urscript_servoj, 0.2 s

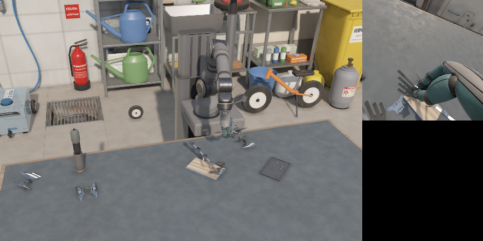R joints -14 14 -28 92 8 52 24, 524 -57 947, -12 31 -94, 79 -55 -28, 0, tips 14 33 104, 17 44 105, 4 45 105. Torso joints 430. Base. Camera 1788 -625 1843, -82 23 -52, 26 97 1
servoj([-0.2482, 0.2489, -0.4876, 1.6059, 0.1430, 0.9143, 0.4271])
rq_move(255)
set_thumb([0.014, 0.033, 0.104])
set_index([0.017, 0.044, 0.105])
set_middle([0.004, 0.045, 0.105])
set_torso([0.430])
set_base([0.000, 0.000, 0.0000])

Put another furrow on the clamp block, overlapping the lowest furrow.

servoj([-0.0511, 0.3586, -0.4827, 1.4780, 0.3174, 0.9454, 0.1944])
set_thumb([0.015, 0.043, 0.101])
set_index([0.017, 0.037, 0.102])
set_middle([0.004, 0.043, 0.103])
set_base([0.000, 0.000, -0.0001])
